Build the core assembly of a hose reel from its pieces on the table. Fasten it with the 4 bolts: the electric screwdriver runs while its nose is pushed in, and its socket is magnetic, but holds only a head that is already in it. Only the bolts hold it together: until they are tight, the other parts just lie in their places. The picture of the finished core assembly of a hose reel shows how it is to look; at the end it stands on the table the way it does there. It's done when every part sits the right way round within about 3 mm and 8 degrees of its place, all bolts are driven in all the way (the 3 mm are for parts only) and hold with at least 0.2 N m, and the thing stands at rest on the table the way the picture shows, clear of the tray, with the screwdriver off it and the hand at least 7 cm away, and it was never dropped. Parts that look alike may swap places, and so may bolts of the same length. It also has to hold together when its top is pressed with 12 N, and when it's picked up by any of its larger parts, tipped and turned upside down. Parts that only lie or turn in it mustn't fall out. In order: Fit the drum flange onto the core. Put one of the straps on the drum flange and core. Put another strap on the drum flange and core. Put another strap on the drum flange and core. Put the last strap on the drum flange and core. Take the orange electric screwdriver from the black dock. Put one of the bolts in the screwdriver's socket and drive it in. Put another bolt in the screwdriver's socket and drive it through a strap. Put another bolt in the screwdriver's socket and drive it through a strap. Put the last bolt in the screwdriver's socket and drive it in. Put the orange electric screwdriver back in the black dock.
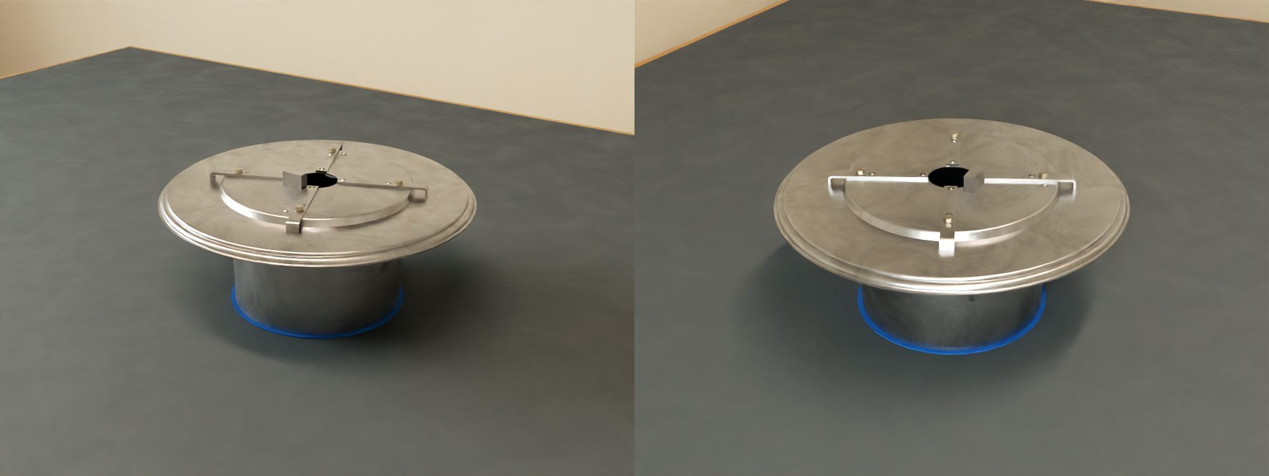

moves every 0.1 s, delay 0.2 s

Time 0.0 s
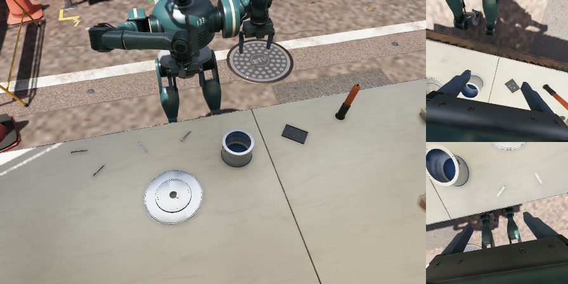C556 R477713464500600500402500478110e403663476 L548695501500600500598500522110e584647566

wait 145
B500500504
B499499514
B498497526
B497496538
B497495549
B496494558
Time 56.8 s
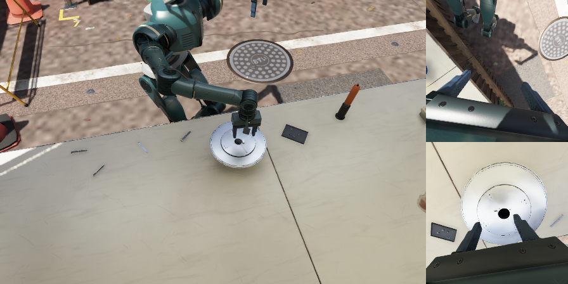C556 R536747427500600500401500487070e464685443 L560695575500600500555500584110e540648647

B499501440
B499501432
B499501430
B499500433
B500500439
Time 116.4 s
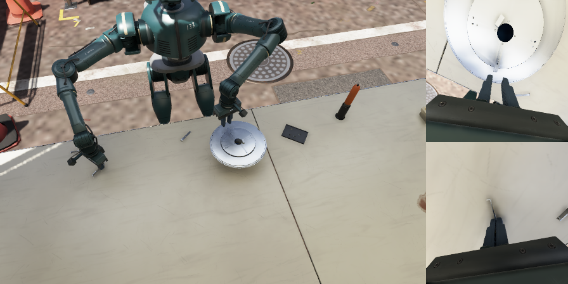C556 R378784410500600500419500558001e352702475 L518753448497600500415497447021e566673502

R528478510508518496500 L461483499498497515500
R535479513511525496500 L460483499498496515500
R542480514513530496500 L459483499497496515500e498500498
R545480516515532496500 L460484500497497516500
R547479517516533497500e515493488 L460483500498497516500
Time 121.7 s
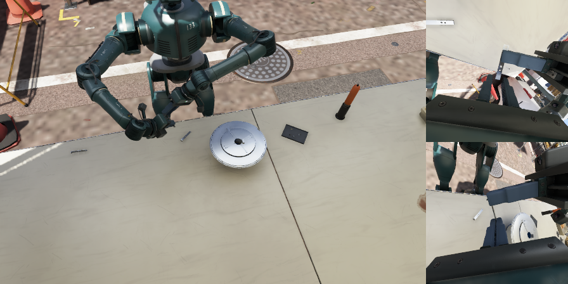C556 R462738437549561562569429515001e385692457 L453734447431571485450439438021e556680492

hold
L500500500500500500497
hold
L500500500500500500497
hold
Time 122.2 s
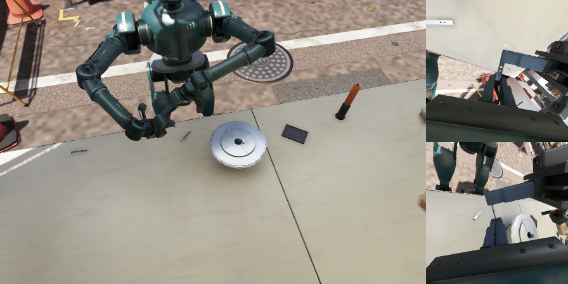C556 R462738437549561562569429515001e385692457 L453734447431571485450439438013e555680491

L500500500500500500497
hold
hold
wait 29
R500500500500500500514
R500500500500500500513
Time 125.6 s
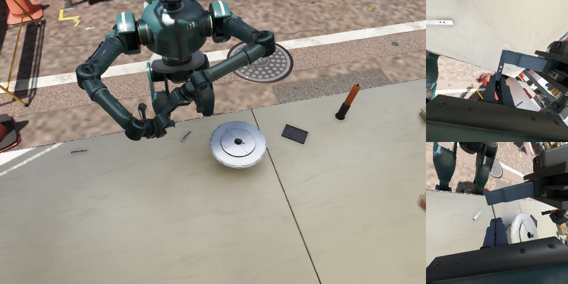C556 R462738437549561562569429515001e384692457 L453734447431571485450439438009e555680491

hold
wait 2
R499498499
R497496497
R495493493
R493491490
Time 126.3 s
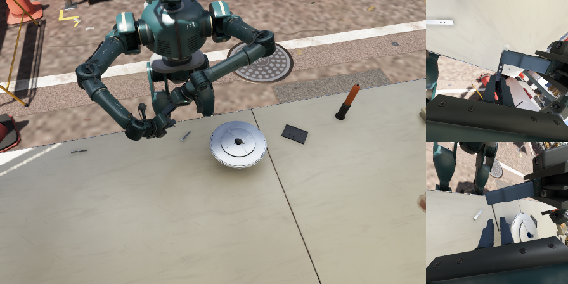C556 R462738437549561562569429515014e384692457 L453734447431571485450439438009e555680491

R493491490 L501499500
R495493493 L503497500
R494494495 L505495501
R491494493500501501526 L508493501501499500500
R483496492501503504500 L513494498504497498500
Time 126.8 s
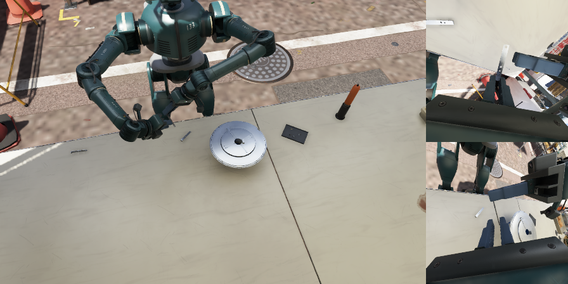C556 R458734433549561562569429515014e385691457 L454733447431571485450439438009e556680492

R475499492501506508500 L520497494507493496500
R466505495501509513500 L526503489511489494500
R458511498501513517500 L531508485514485492500
R455516501501515519500 L533512482516481490500e494486501
R454518501501517520500 L535514480517479489500
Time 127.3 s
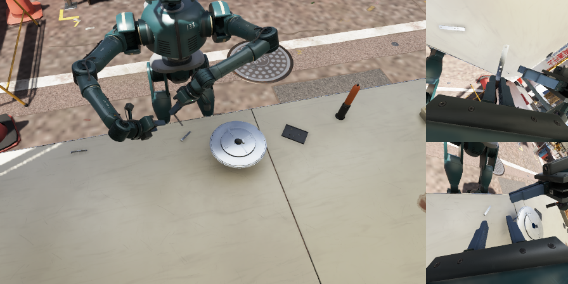C556 R448733429547566559578437508040e380689459 L462732444436576486454448428009e558677494

R454519501501518520500 L535514480517478488500
R452521502500519519500e472492518 L536515481516477488500
R451522502499519518500 L536514482514477488500
R450522502499519518500 L537514481512477488500
R450522501499520518500e473505520 L537513480511476487500
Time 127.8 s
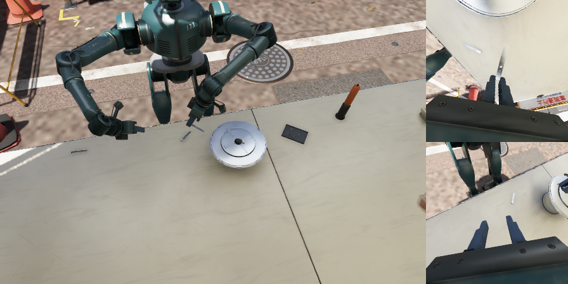C556 R424743430538580546593468480040e364684467 L480739434457590491480480404009e554672494

R450522500498521517500 L536514480510475487500
R450520501497521515500e474509522 L534513481508475487500
R450519502497522515500 L535513480507475486500
R451519502496522514500e477511523 L531512482505478488500e484510489
R451519501496522514500e478514524 L526513485504481490500
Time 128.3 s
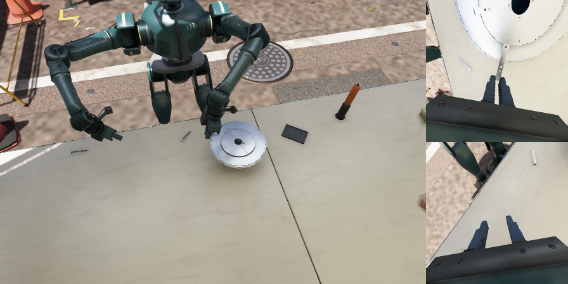C556 R397754431526591531584494446040e350686479 L500746424482598496522500402009e545672490

R450519501495523513500 L520515490503486492500e490514492
R450520500494523512500 L513516494502492494500
R451520500494523511500 L507516497501496497500
R451518500493524510500 L503513498
R454519502493522509500 L500511500e504509499
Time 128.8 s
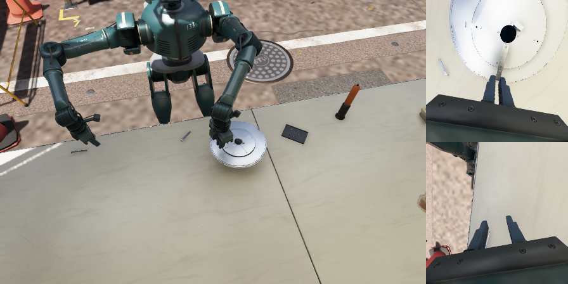C556 R371765432513598515555506417040e339694492 L512753418499600500550501413009e539678485

R460519502494519508500 L500507500499500500500
R470519501495514506500 L500504500
R480519501496510504500
R489516501498505502500
R496511501
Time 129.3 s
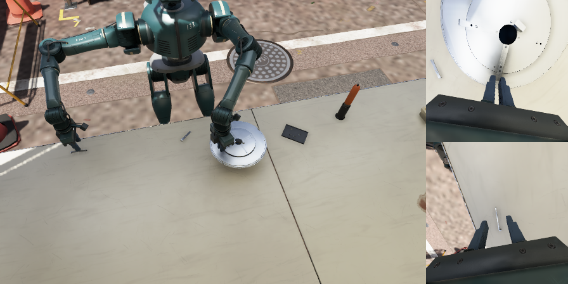C556 R349774432502600502521501402040e334697501 L513758417500600500551500414009e539681484

R500506501
R501502500500500500500
hold
hold
hold
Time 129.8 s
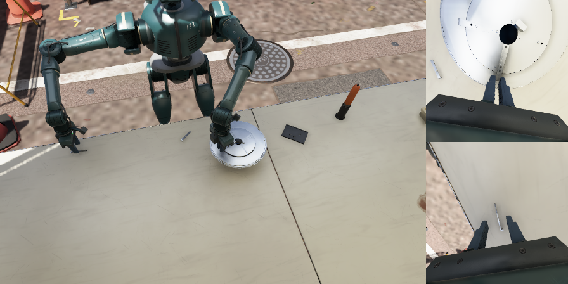C556 R346780433500600500516500401040e334698502 L513758417500600500551500414009e539681484

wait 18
L500501500
L500503500
L500504499
L500504499
L500504500
L500504500
L500504500
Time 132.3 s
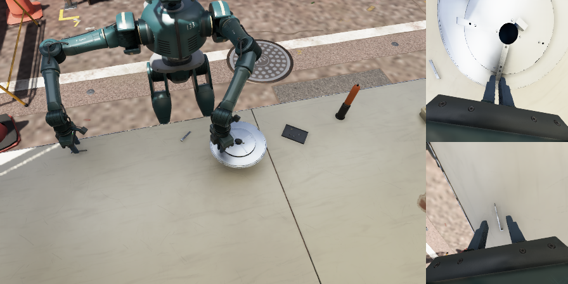C556 R346780433500600500516500401040e334698502 L513760417500600500551500414009e539682484

L500503500
hold
L500501500
hold
hold
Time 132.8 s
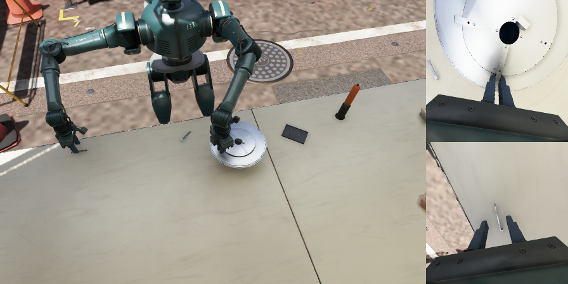C556 R346780433500600500516500401040e334698502 L513761417500600500551500414009e539683484

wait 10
L500499501
hold
L500500500
hold
hold
hold
hold
hold
L500500500500500500508
hold
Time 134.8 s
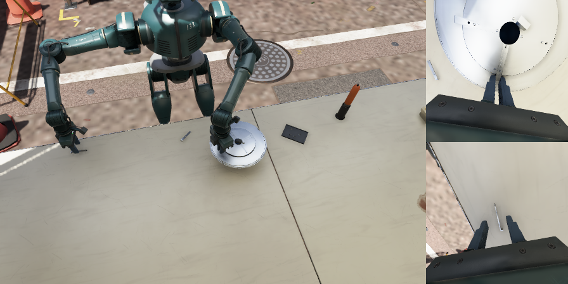C556 R346780433500600500516500401040e334698502 L513761417500600500551500414009e539683484

hold
hold
L500499500
hold
L500497500500500500507
L500494500
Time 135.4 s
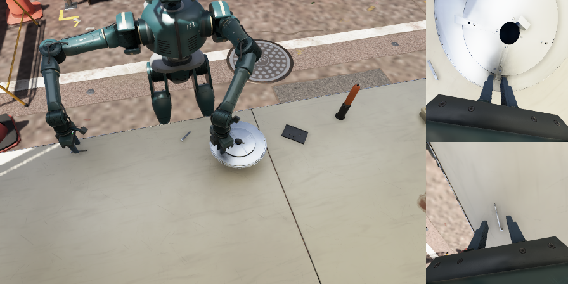C556 R346780433500600500516500401040e334698502 L513761417500600500551500414017e539683484

L500492500
L500490500
L500491500
L500493500
hold
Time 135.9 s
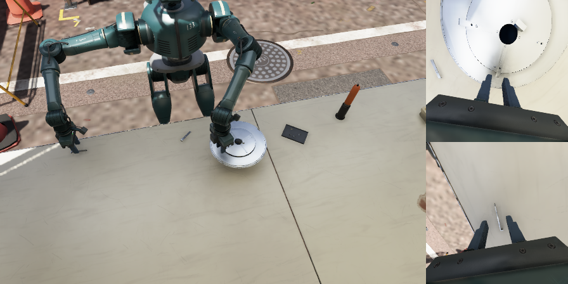C556 R346780433500600500516500401040e334698502 L513758417500600500551500414024e539681484

L500498500
hold
hold
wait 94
R500500500500500500472
R501501500
